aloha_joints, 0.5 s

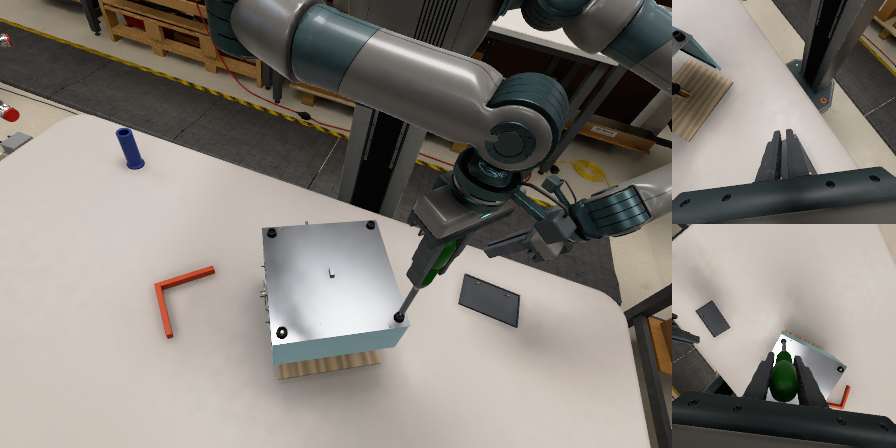R joints 92 -6 -88 72 -89 92 30, 598 163 362, 0 0 -100, 74 -67 0, 35. L joints 37 79 -66 127 90 -65 -72, 336 334 168, -18 -39 -90, -92 39 2, 10. Torso joints 841. Base. Camera 932 75 805, -62 -11 -77, -32 94 13
[0.646, 1.372, -1.151, 2.209, 1.573, -1.137, -1.261, 0.08, 1.599, -0.106, -1.533, 1.258, -1.560, 1.610, 0.523, 0.27, 0.841, 0.000, 0.000, 0.000]

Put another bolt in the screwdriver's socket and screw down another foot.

[0.644, 1.315, -1.272, 2.286, 1.157, -1.182, -1.836, 0.08, 1.601, -0.107, -1.533, 1.258, -1.560, 1.611, 0.524, 0.19, 0.840, 0.000, 0.000, 0.000]
